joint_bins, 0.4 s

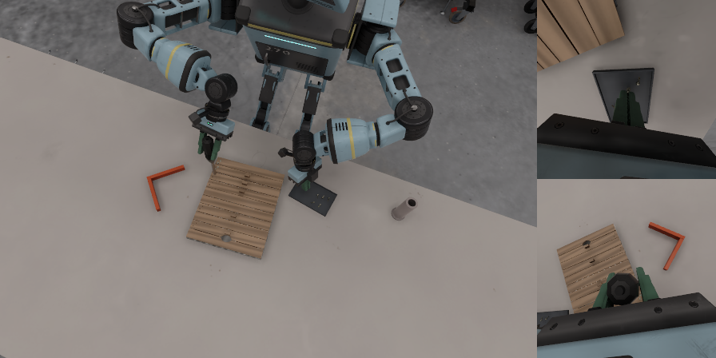R joints 137 33 -102 111 -112 81 -89, 576 -143 949, 54 -10 -84, -18 -98 0, 35. L joints 124 32 -110 104 -103 81 -47, 517 178 790, 14 21 -97, -85 53 0, 2. Torso joints 353. Base. Camera 1010 139 1811, -42 -8 -90, -28 96 5

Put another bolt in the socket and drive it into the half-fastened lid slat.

128 128 128 129 128 128 128 0 129 128 129 129 129 130 128 1 128 128 128 128
